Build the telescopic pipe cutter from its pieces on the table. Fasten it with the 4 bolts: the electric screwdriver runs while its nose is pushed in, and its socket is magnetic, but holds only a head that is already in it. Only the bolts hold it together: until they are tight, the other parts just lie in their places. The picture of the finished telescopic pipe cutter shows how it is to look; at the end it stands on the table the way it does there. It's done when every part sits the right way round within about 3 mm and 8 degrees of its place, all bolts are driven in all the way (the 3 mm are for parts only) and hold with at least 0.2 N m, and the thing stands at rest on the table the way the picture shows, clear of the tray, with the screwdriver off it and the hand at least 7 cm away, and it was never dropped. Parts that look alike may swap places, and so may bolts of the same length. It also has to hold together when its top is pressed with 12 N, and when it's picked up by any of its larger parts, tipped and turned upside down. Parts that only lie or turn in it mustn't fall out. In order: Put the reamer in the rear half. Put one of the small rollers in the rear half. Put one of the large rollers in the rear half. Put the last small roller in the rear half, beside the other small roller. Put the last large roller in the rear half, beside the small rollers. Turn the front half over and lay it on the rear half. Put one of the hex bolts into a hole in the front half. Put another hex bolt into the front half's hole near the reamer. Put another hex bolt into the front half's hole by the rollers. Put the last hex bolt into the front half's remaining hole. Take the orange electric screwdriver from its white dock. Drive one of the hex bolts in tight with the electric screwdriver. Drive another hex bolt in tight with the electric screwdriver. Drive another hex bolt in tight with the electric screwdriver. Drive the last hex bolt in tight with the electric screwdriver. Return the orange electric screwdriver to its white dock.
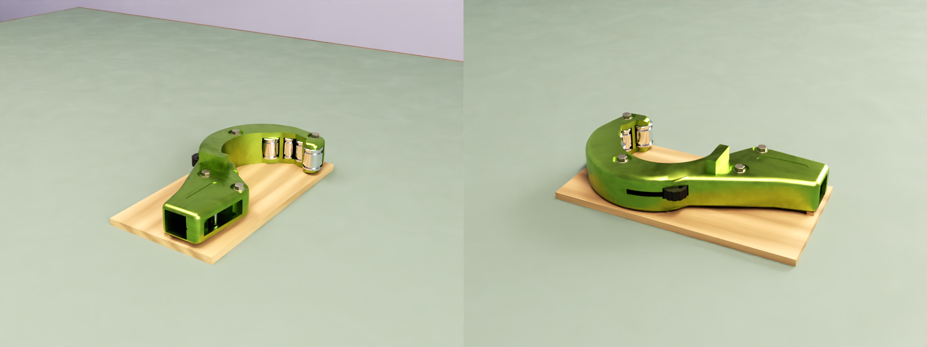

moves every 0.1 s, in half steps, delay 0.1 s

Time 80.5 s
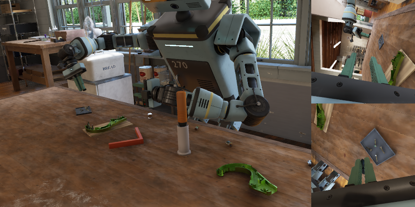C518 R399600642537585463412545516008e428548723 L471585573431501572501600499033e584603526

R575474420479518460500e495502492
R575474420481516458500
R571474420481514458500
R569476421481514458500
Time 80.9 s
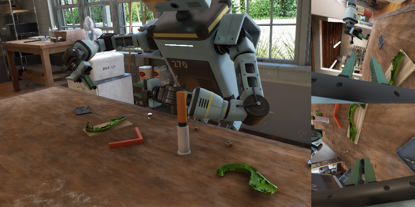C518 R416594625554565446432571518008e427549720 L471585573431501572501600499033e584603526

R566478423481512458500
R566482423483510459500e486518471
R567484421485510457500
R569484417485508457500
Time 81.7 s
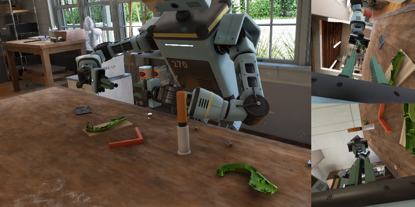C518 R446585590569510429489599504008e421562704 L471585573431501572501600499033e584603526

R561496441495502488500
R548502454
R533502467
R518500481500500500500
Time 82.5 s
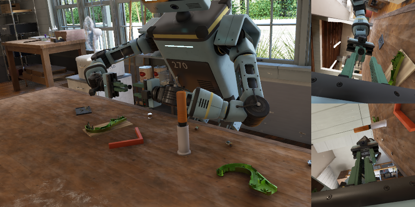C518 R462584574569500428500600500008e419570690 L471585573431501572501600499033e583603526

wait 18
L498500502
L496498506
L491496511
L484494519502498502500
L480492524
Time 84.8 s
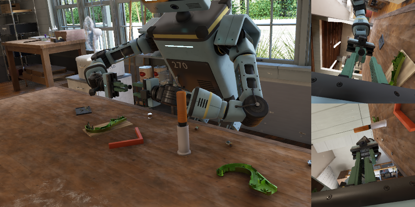C518 R462584574569500428500600500008e419570690 L469585574431501572501600499033e582603526

L480496524500498500500
L482498519
L489500511
L494500505
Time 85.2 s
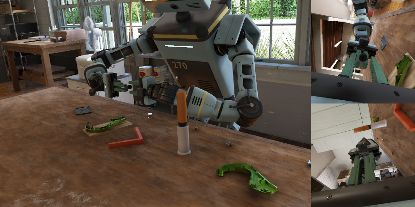C518 R462584574569500428500600500008e419570690 L465584579430500571500600499033e577604527

hold
hold
L500500500500500500467
hold
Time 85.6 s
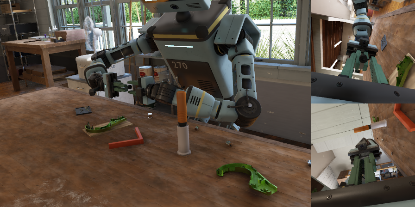C518 R462584574569500428500600500008e419570690 L464584579430500571500600499033e577604527

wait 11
R500500500500500500514
R500500500500500500509
hold
hold
hold
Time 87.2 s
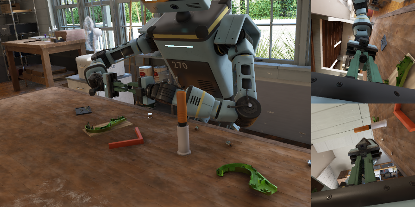C518 R462584574569500428500600500008e419570690 L464584579430500571500600499018e577604527

hold
hold
R496498504
R491496511
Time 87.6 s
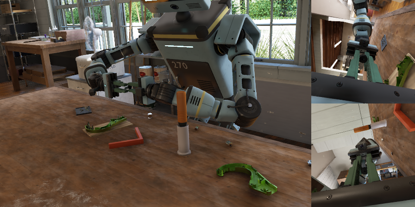C518 R462584574569500428500600500017e419570690 L464584579430500571500600499018e577604527

R482494521
R476496528
R460486543e505474541 L492502495
R445474560 L483504491496500496500
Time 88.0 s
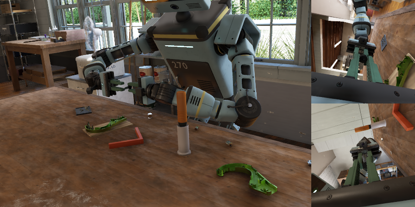C518 R457583580569500428501600500017e420569694 L464584579430500571500600500018e577604527

R434474569 L473510488483500489500
R428482568 L465518485470500479500
R432494565 L463520481460502473500
R441506559 L468526479452504468500
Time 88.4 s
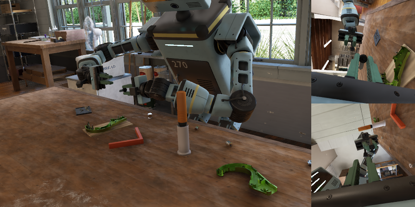C518 R442578594569500428500600500017e422562707 L458586576431519570511598484018e571597522

R458510545 L472528480449504466500
R476512526 L471530482451504466500
R487508511 L473532482451504466500
L475534482451506464500
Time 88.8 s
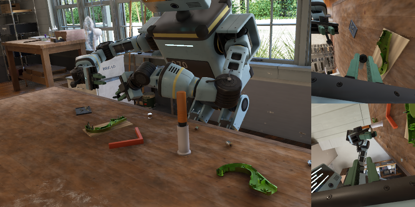C518 R434580603569500428501600500017e424560712 L451593572443560557533580449018e556579515

L477534484453508464500
L477536486453510464500
L477538490453510462500
L479538492455510462500
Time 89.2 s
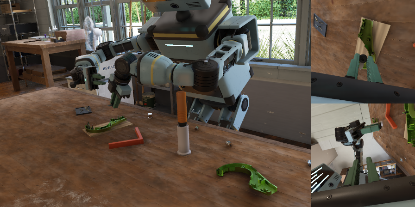C518 R434580603569499428501600500017e424560712 L446601568467589532546545424018e538564520

L483544491455510462500
L487548487457510462500
L491548491468508471500
L494546496483506485500
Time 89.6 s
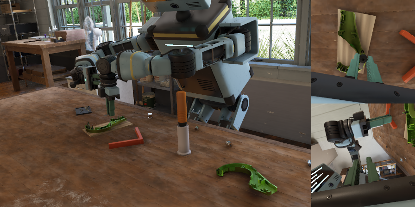C518 R434580603569499428501600500017e424560712 L442611565496600503547504412018e519555536

L498536498
R502500500 L500520500
L500508502
hold
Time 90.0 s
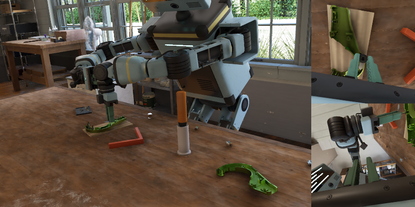C518 R434580603569500428500600500017e424560712 L442617565501600498546498411018e515557542

hold
hold
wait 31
L498502502
L494502503
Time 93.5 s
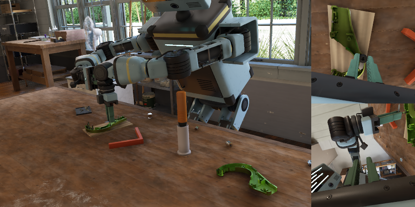C518 R434581603569500428501600500017e424560712 L442617565500600498546498411018e515557542

L494504503502500502500
L496504504
L498504500
L498504500
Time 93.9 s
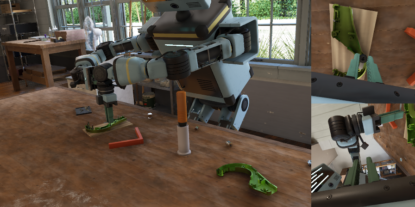C518 R434581603569500428501600500017e424560712 L441618566499600499546500411018e515557543

L500504500
L500506500
L500506500
L500506502
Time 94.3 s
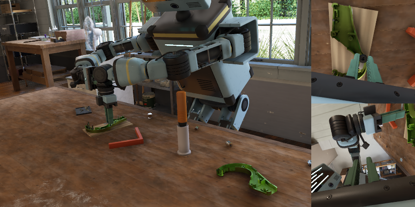C518 R434580603569500428501600500017e424560712 L441619566499600499546500411018e515558543

L500508500
L500510500
L500510500
L500510500
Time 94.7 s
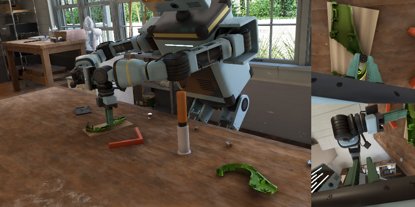C518 R434581603569500428501600500017e424560712 L441621566499600499546500411018e515559543

hold
L500504500
hold
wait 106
L500504500500500498514
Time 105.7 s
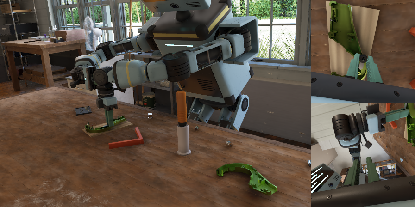C518 R434580603569500428501600500017e424560712 L441622566499600499546500411018e515559543

L500504500500500498505
L500502500500500500500
hold
hold
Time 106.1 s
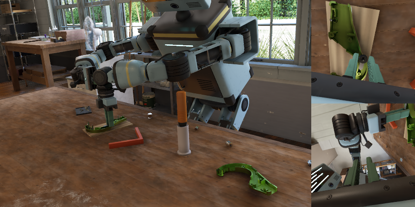C518 R434581603569500428501600500017e424560712 L441622566500600499546499411023e514559544

L500498500
L500492500
L500480500
L500472500
L500462500
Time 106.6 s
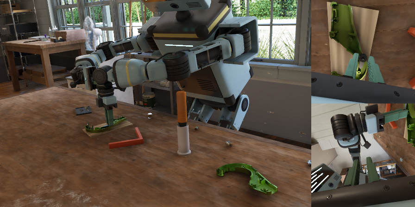C518 R434581603569500428501600500017e424560712 L441620566500600499546499411023e514558543

L500456500
L500464500
L498478502
L500490500
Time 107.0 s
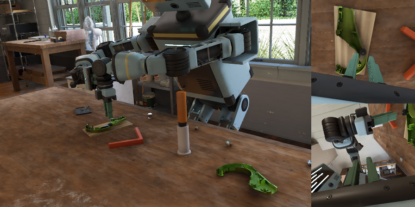C518 R434580603569499428501600500017e424560712 L441612566500600499546499411023e514554542

L500496500
hold
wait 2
B500501500
B498506500
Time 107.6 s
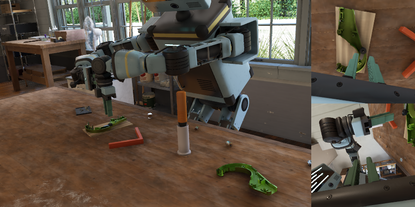C518 R434581603569499428501600500017e424560712 L441610566500600499546499411023e514553542

B495513500
B492520500
B490525500
B488529500
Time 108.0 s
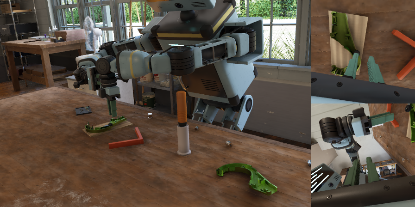C518 R440581600569499428501600500017e429560710 L447610563500600499546499411023e519553540

B487532500
B487533500
B488531500
B489527500
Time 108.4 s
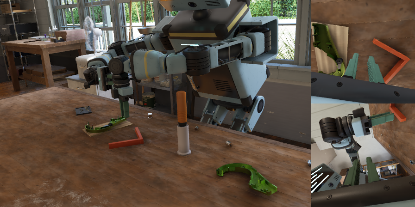C518 R454580594569500428500600500017e442560704 L461610557500600499546499411023e533553534

B491523500
B493516500
B496509500
hold
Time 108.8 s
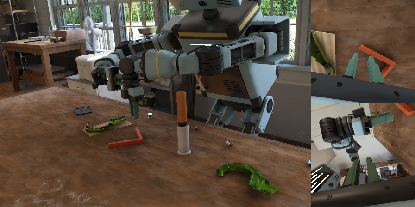C518 R464580589569500428500600500017e452560699 L470610553500600499546499411023e543553529

R496502502
hold
hold
hold
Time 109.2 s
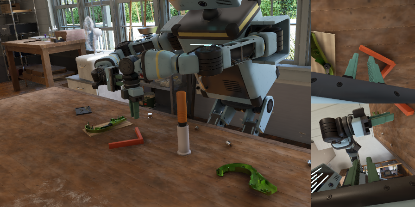C518 R463581590569499428501600500017e453560699 L470610553500600499546499411023e543553529

hold
hold
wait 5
L500500500500500500508
L506494500500498500500
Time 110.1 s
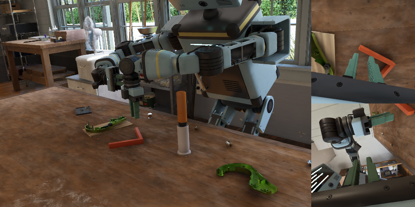C518 R463581590569499428501600500017e453560699 L470610553500600499546499411023e543553529

L516488499498494500500
L530484496496482502500
L541484493494464505500
L545486496491450507500
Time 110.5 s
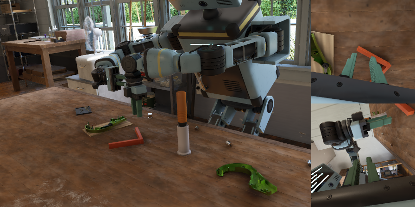C518 R463581590569499428501600500017e453560699 L473608553499600497552498414031e546552525

L542488499491444507500
L536492501491442509500
L532494499491440511500
L530494498491440511500
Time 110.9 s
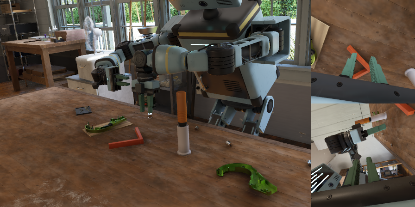C518 R463581590569499428501600500017e453560699 L482605552494599489582498442031e552551518

L532494499493438513500
L532496501495440516500
L532498499495440518500
L532498499495440518500
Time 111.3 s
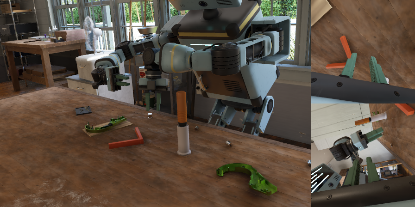C518 R463581590569499428501600500017e453560699 L489604551490597480599506484031e555551514

L532496501494442520500
L532496501494442522500
L530498498496442522500e509494493
L530500498498442524500e507486493
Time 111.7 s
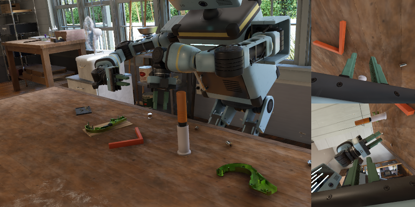C518 R463581590569499428501600500017e453560699 L497603551486594470593523528031e558552512

L530500498498444526500e505476492
L530502498498444526500e502472494
L530500498498444528500e502468498
L532500499500446530500e502476498
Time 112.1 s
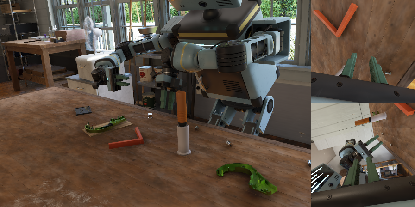C518 R463581590569500428501600500017e453561699 L503603551482591462567540562031e559547510

L530500498501446532500e500476500
L532502499501446532500e496470504
L530500500501448534500e493468507
L532504501501448534500e491464511
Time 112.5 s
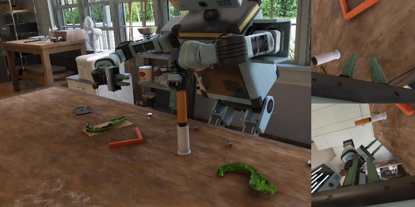C518 R463581590569500428500600500017e453561699 L511603551477586453526551582031e559541510

L530502498503448536500e491458515
Re500498498 L528504498503450536500e489464517
L528506498505452539500e487474517
L530508500505452539500e484482519
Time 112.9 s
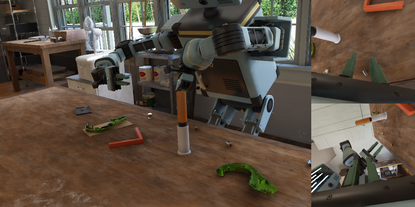C518 R463580590569499428500600500017e453560698 L517604551473579445479550584031e557533513

L530504500505452541500e482476527
Re500498500 L530508500505454543500e477470534
L530510498505456543500e478490528
L532514499506456545500
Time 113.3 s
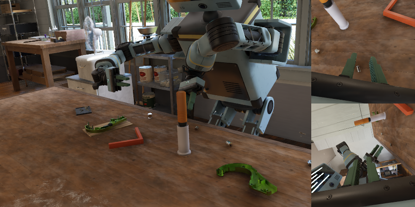C518 R463581590569500428501600500017e453561699 L524606551470573438437534570031e553528519

L538526499508458545500
L534532499507466537500
L532544501504476526500
L522540500501488514500e489542511
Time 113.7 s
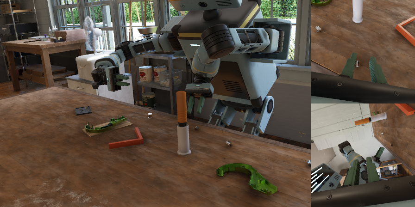C518 R463581590569500428501600500017e453561699 L531611551467566432413506549031e549537520

L508524501500496504500
L500510500
L500506500
hold
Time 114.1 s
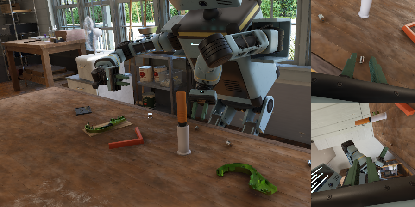C518 R463581590569499428501600500017e453560699 L534617551466564431410500544031e548543522

hold
hold
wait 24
L500500500500500500492
L500506498
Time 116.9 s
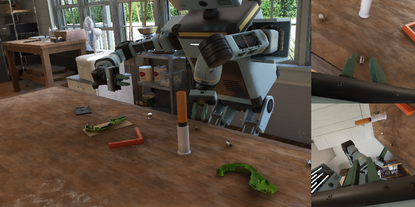C518 R463581590569500428501600500017e453560699 L534617551466564431410500544031e548543522

L498514496500498500500
L497524494
L497530494500498500500
L498528496
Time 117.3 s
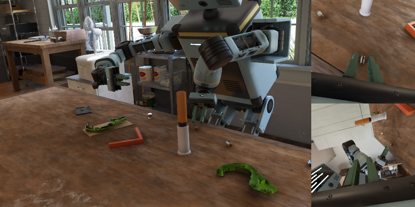C518 R463581590569500428501600500017e453560699 L534621550467564430410500543023e548545522

L498522498
L498516500
L500510500
hold
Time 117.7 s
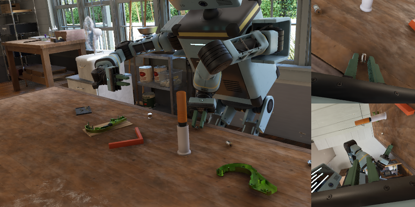C518 R463581590569500428501600500017e453560699 L533625549467564430409500542023e548549522

L500502500
L500500500502498500477
hold
L500500500500500500500
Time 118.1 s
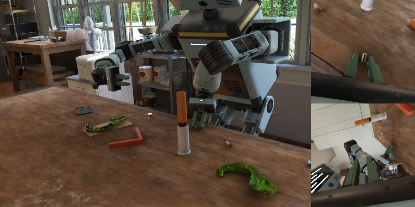C518 R463581590569500428501600500017e453560699 L533626549468564430409500542023e548549522

hold
hold
hold
hold
hold
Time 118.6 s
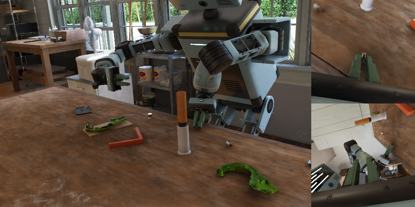C518 R463581590569500428501600500017e453560699 L533626549467564430409500542011e548549522

L500498500
L500492502
L498484502e498486502
L498472502
L500464502
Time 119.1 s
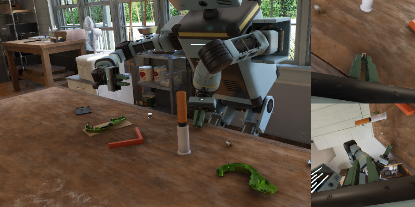C518 R463581590569500428501600500017e453560699 L533624549468564430409500542011e548548522

L500466500
L500478498
L500488498
L500496500
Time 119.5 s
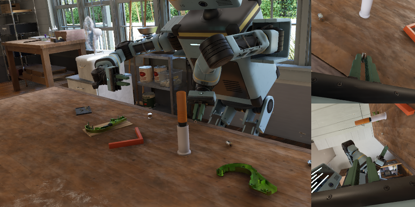C518 R463581590569500428501600500017e453560699 L533617550468564430409500542011e549543521

hold
hold
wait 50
R502500496498500502508 L498496500
R507498487496500504500 L492486499500502500500
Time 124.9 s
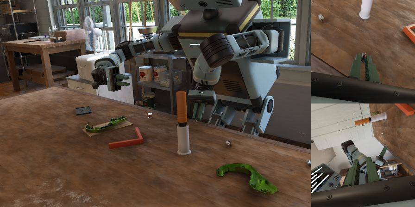C518 R463581590569500428501600500017e453560699 L533617550468564430409500542011e549543521

R512496479491500511500 L484476499504510494500
R514496473480500524500 L474464498511522485500e528436474
R515498469471500534500e495510482 L466458499516536481500
R517498469467500539500 L464462499518546479500
